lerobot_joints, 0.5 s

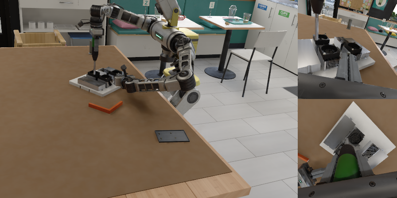R joints 107 11 -90 70 -76 98 -120, 492 -23 238, 1 0 -100, 0 -100 0, 37. L joints 57 64 -83 107 -14 45 -107, 381 99 110, 0 -99 -14, -100 0 0, 2. Torso joints 318. Base. Camera 946 1704 818, -39 -81 -44, -92 38 11
{"right_j1.pos": 107.0, "right_j2.pos": 11.1, "right_j3.pos": -89.9, "right_j4.pos": 70.1, "right_j5.pos": -75.6, "right_j6.pos": 98.4, "right_j7.pos": -119.8, "right_grip.pos": 34, "left_j1.pos": 56.9, "left_j2.pos": 64.5, "left_j3.pos": -83.2, "left_j4.pos": 106.6, "left_j5.pos": -14.4, "left_j6.pos": 45.4, "left_j7.pos": -107.0, "left_grip.pos": 2, "t1.pos": 318.0, "forward.pos": 0.0, "left.pos": 0.0, "turn_left.pos": 0.0}

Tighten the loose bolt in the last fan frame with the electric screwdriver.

{"right_j1.pos": 108.5, "right_j2.pos": 15.9, "right_j3.pos": -88.9, "right_j4.pos": 73.6, "right_j5.pos": -74.7, "right_j6.pos": 100.4, "right_j7.pos": -120.5, "right_grip.pos": 0, "left_j1.pos": 57.0, "left_j2.pos": 64.5, "left_j3.pos": -83.2, "left_j4.pos": 106.6, "left_j5.pos": -14.4, "left_j6.pos": 45.4, "left_j7.pos": -106.9, "left_grip.pos": 4, "t1.pos": 318.2, "forward.pos": -0.1, "left.pos": 0.0, "turn_left.pos": 0.0}
